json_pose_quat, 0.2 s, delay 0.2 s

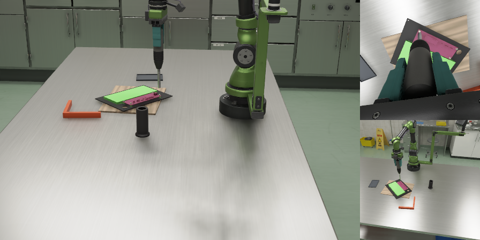R 314 -90 229, -1 1 -100, 14 99 1, 38. Camera 156 1829 712, 4 -92 -38, -100 -4 1
{"arm": {"position": [0.314, -0.090, 0.229], "rotation": [0.003, -0.072, -0.997, -0.004], "gripper": 0.038}}

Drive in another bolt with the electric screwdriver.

{"arm": {"position": [0.313, -0.089, 0.221], "gripper": 0.028}}
